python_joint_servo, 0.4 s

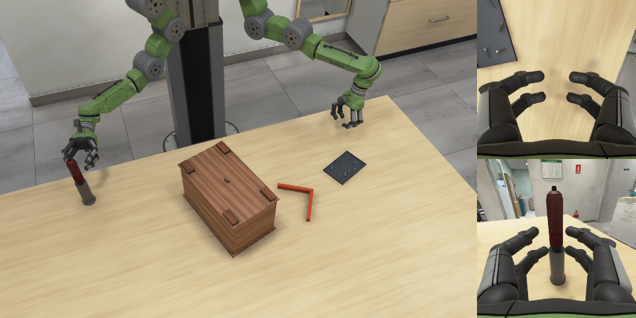R joints 64 -29 63 50 111 -58 8, 477 -569 911, 97 -25 0, -25 -97 -1, 41, tips 18 -35 147, 18 22 146, -18 22 146, -18 -22 145. L joints 35 21 63 6 54 -119 16, 535 441 829, 5 -25 -97, -99 -17 0, 34, tips 18 25 131, 18 -25 131, -18 -24 130, -18 24 130. Torso joints 658. Base. Camera 1500 -364 1988, -61 23 -76, 34 94 0
right.servo_j([1.111, -0.511, 1.102, 0.880, 1.930, -1.006, 0.135])
right.gripper.move(0.041)
right.move_thumb(0.018, -0.035, 0.147)
right.move_index(0.018, 0.022, 0.146)
right.move_middle(-0.018, 0.022, 0.146)
right.move_ring(-0.018, -0.022, 0.145)
left.servo_j([0.606, 0.374, 1.093, 0.113, 0.944, -2.076, 0.285])
left.gripper.move(0.034)
left.move_thumb(0.018, 0.025, 0.131)
left.move_index(0.018, -0.025, 0.131)
left.move_middle(-0.018, -0.024, 0.130)
left.move_ring(-0.018, 0.024, 0.130)
torso.move(0.658)
base.move(0.000, 0.000, 0.000)

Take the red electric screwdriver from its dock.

right.servo_j([1.067, -0.457, 1.078, 0.852, 1.922, -0.954, 0.115])
right.gripper.move(0.059)
right.move_thumb(0.018, -0.040, 0.147)
right.move_index(0.018, 0.037, 0.147)
right.move_middle(-0.018, 0.038, 0.147)
right.move_ring(-0.018, -0.037, 0.147)
left.move_index(0.018, -0.026, 0.131)
left.move_middle(-0.018, -0.024, 0.131)
left.move_ring(-0.018, 0.024, 0.131)
